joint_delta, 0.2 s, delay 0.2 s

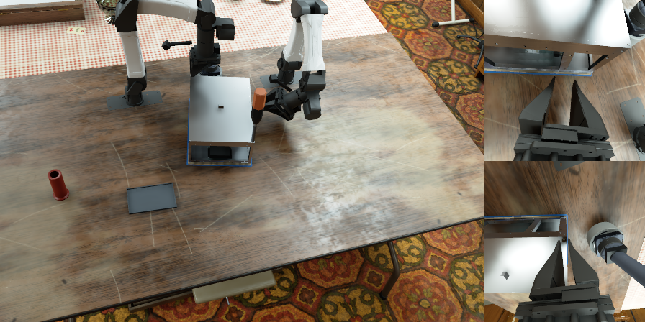R joints 80 -4 104 79 90 -6, 105 -93 898, 1 1 -100, -100 7 -1, 14. L joints 7 7 130 59 45 67, 241 128 833, -28 -68 -68, -92 38 0, 32. Camera 1401 -410 2071, -58 25 -78, 29 95 9

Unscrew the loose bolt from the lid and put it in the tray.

R498501499500500517500
